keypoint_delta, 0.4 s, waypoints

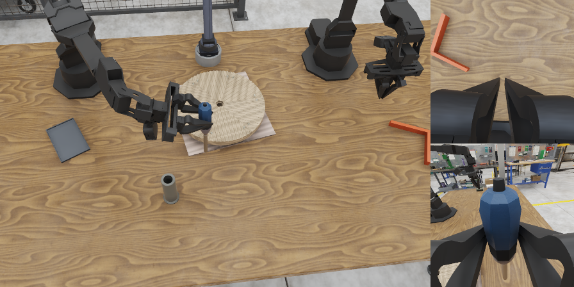R -4 687 518, 94 33 1, 1 1 -100, 31. L 505 787 692, 2 100 -10, -99 1 -10, 6. Camera 1744, 2 84 55, 100 -2 0

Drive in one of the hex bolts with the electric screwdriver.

R592536584491503519502501540 L500500500495500499504500500
